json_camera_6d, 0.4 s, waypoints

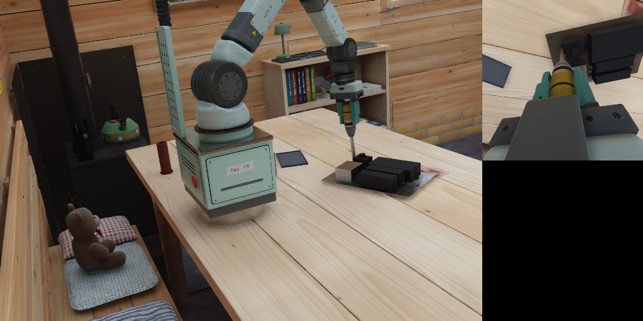R 349 -131 1637, 17 95 28, 73 7 -68, 35. Camera 622, -11 -94 -33
{"arm": {"position": [0.349, -0.131, 1.637], "rotation": [0.666, -0.317, 0.676, 0.727, 0.070, -0.683], "gripper": 0.035}}

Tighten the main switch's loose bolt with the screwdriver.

{"arm": {"position": [0.349, -0.131, 1.636], "rotation": [0.668, -0.305, 0.679, 0.727, 0.071, -0.683], "gripper": 0.000}}
